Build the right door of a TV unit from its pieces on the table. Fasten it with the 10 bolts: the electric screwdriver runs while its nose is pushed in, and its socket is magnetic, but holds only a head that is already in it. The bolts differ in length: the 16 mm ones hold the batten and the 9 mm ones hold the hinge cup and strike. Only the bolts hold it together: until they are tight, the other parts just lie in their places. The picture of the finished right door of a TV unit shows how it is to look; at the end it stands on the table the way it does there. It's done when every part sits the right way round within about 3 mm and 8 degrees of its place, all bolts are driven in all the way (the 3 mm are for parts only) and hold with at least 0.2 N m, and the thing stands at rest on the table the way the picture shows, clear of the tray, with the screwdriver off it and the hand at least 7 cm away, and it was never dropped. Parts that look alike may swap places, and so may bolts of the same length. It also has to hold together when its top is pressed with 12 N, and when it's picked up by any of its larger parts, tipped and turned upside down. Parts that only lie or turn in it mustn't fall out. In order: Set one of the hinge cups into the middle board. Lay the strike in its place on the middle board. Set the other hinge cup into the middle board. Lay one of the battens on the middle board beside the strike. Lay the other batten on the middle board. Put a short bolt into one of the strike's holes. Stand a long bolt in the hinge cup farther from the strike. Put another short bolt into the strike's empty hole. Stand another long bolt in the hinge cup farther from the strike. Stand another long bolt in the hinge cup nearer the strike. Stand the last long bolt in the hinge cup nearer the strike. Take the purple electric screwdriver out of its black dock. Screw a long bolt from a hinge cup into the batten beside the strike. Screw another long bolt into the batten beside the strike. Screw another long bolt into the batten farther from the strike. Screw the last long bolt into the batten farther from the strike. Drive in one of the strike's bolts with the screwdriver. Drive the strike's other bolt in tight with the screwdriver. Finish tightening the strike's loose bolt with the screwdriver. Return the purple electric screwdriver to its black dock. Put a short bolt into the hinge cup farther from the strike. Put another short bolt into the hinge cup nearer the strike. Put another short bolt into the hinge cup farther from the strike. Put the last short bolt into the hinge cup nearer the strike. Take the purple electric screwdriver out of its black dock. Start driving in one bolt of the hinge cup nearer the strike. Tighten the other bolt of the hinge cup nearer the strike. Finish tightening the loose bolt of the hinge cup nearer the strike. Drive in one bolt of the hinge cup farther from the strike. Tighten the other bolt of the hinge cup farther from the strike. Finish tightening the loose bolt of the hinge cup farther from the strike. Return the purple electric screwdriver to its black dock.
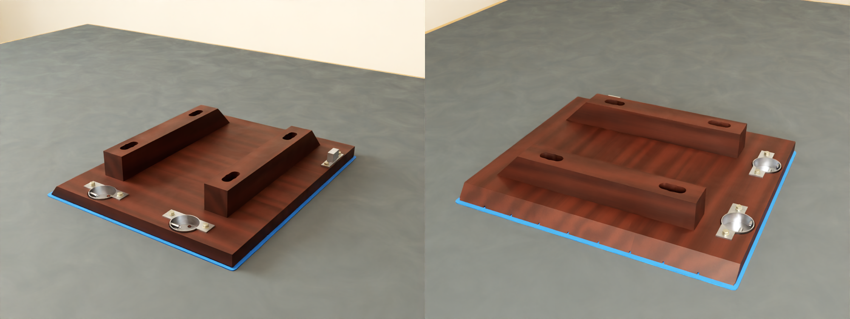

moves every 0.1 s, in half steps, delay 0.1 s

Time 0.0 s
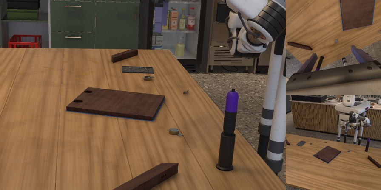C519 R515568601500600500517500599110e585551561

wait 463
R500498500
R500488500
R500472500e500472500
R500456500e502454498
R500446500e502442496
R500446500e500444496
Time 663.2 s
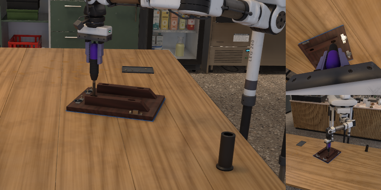C519 R462610651500600500407500536031e539546605

R500516500
R500516500
hold
R500516500
hold
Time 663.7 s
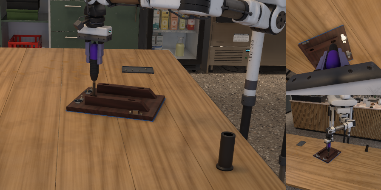C519 R462610651500600500407500536031e539546605

R500516500
hold
R500518500
hold
R500516500
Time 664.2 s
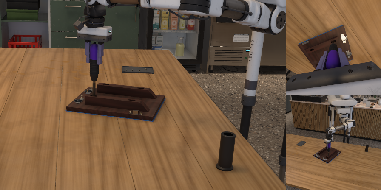C519 R462610651500600500407500536031e539546605

hold
hold
hold
hold
hold
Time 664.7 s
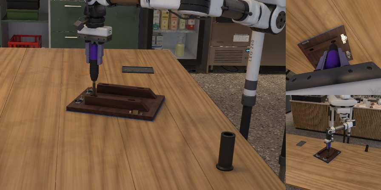C519 R462610651500600500406500535031e539546605

hold
Re498528494
hold
R500516500
hold
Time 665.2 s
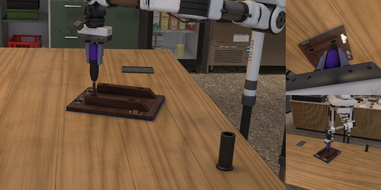C519 R462610651500600500407500536031e539549604

hold
hold
hold
hold
hold
hold
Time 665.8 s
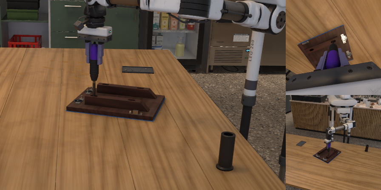C519 R462610651500600500407500536031e539549604

hold
hold
hold
hold
hold
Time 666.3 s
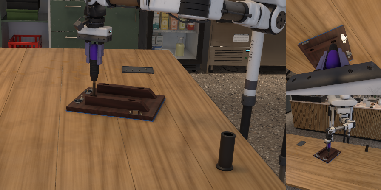C519 R462610651500600500407500536031e539549604

hold
hold
hold
hold
hold
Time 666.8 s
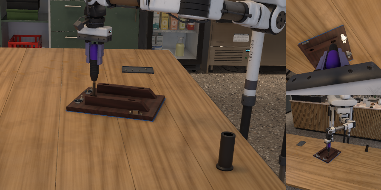C519 R462610651500600500407500536031e539549604

hold
hold
hold
hold
hold
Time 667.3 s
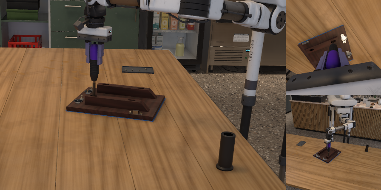C519 R462610651500600500407500536031e539549604

hold
hold
hold
hold
hold
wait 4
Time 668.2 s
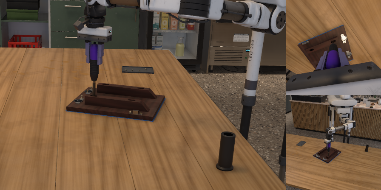C519 R462610651500600500407500536031e539549604

hold
hold
hold
hold
hold
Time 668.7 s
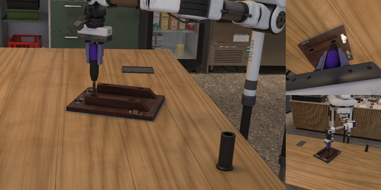C519 R462610651500600500407500536031e539549604

hold
hold
hold
hold
hold
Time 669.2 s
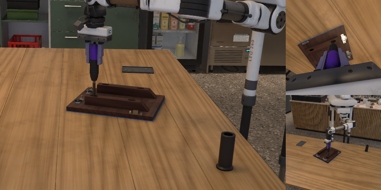C519 R462610651500600500407500536031e539549604

hold
hold
hold
hold
hold
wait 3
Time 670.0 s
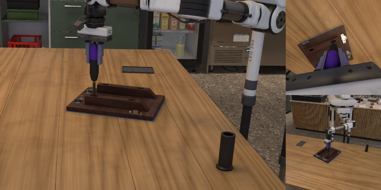C519 R462610651500600500407500536031e539549604

R500510500
R500500502
R500486502
R502470502
R500450502500504500500
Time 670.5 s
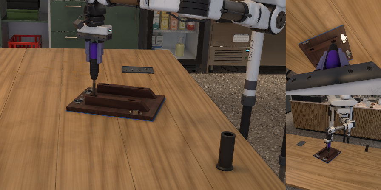C519 R462609651500600500407500536031e539548604

R498436504500510500500
R492452508500520500500
R486480510500530500500
R482498512500538500500
R484502514500540500500
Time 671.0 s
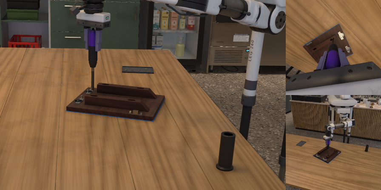C519 R460598653500600500414500551031e538544607

R484500512500538500500
R484500512500538500500
R484500512500538500500
R486500514500538500500
R486498514500540500500
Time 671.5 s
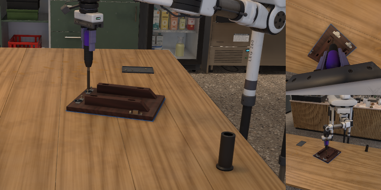C519 R456599656501600500437500578031e534546612

R486500514500540502500
R486502512500538502500
R484502512500538500500
R484500512500538500500
R484502514500538500500
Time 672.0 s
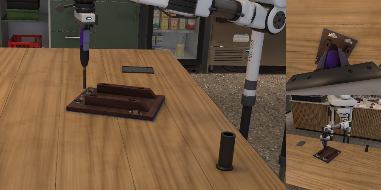C519 R452600660501600500468500595031e531547616

R486504514500538500500
R486504516500538500500
R490508514500532500500
R492514508500520500500
R496514504500510502500
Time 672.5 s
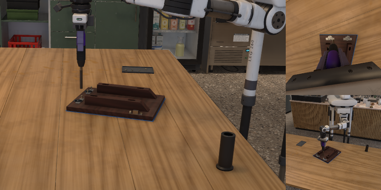C519 R448601664501600500499500600031e528549622

hold
R502500500500500500500
hold
R500498500
hold
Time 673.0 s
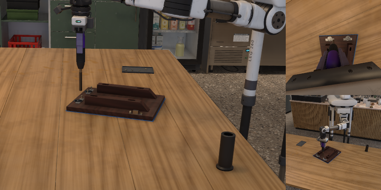C519 R448603664500600500502500600031e528550622

hold
hold
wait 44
R506504502498500502500
R512510504496500504500
R514516504496500504500
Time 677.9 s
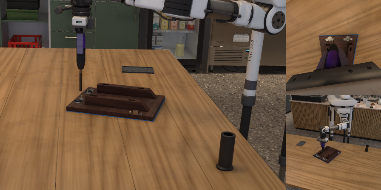C519 R449604664499600499502501600031e528550621

R510516504496500502500
R504512502
hold
hold
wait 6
R500500500
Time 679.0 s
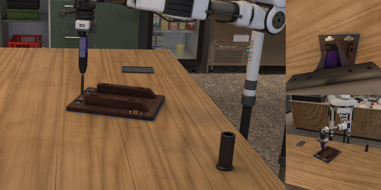C519 R450607665498600497502503600031e529551620

R498502500
hold
R500500500
R502500500
hold
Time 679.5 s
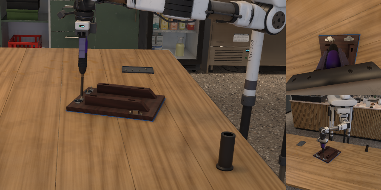C519 R450608665498600497502503600031e529551620

R500500500
hold
R500500500500492502500
R502500500500482502500
R502500498502470500500
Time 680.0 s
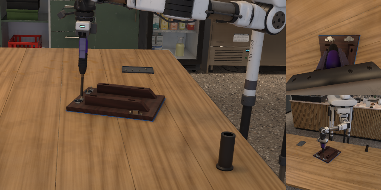C519 R450608665497600497498503600031e529551619

R502500498502458500500
R500502498502446502500
R500502498500436502500
R500502498502428502500
R500502498502422500500
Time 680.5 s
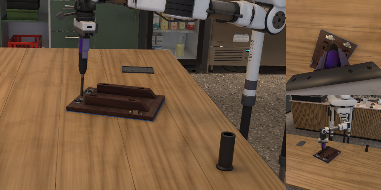C519 R450608664497600497454501589031e529551619

R500502500502416502500
R500502500502418500500
R498502496504438498500
R494502492506458494500
R494502494504448496500
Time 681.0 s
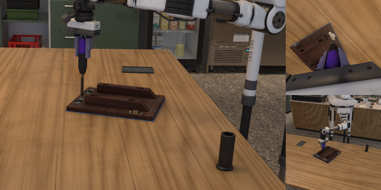C519 R450608663499600499409499543031e529550619

R498502498502426498500
R500502500500414500500
R500502498500418500500
R500504498500446500500
hold
